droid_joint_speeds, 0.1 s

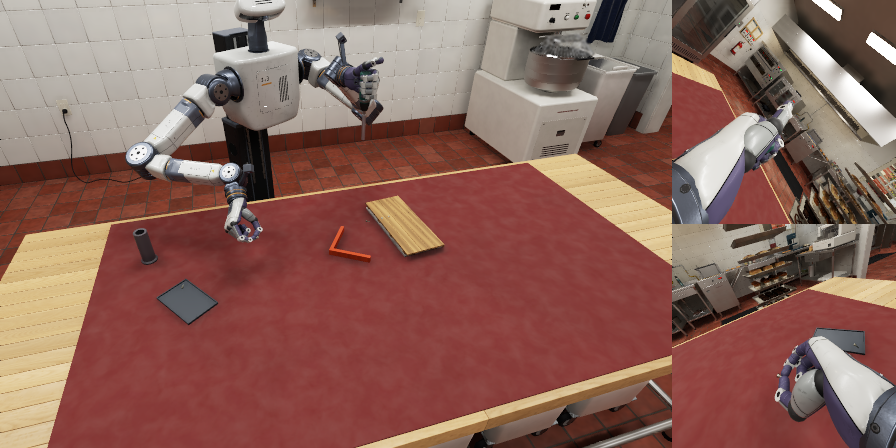R joints 5 64 -17 115 6 -64 135, 571 -446 102, 75 19 -64, 26 -97 2, 0, tips 18 40 105, 19 53 107, 6 45 63, -10 43 56, -22 42 51. L joints 69 4 -47 97 -1 -63 134, 657 -110 493, 54 -84 4, -84 -54 -5, 0, tips 66 -95 79, 22 -45 77, 5 -42 76, -11 -40 75, -29 -46 77. Torso joints 631. Base. Camera 1376 -936 833, -57 57 -59, 71 70 0

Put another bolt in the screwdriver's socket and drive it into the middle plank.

[-0.23, 0.05, 0.10, 0.07, -0.15, 0.48, 0.09, 1.00, 0.000, 0.000, 0.000, 0.000, 0.000, 0.000, 0.000, 0.000, 0.000, 0.000, 0.000, 0.000, 0.000, 0.000, 0.000, 0.00, 0.00, 0.00, 0.00, 0.00, 0.00, 0.00, 1.00, 0.000, 0.000, 0.000, 0.000, 0.000, 0.000, 0.000, 0.000, 0.000, 0.000, 0.000, 0.000, 0.000, 0.000, 0.000, 0.000, 0.000, 0.000, 0.00]
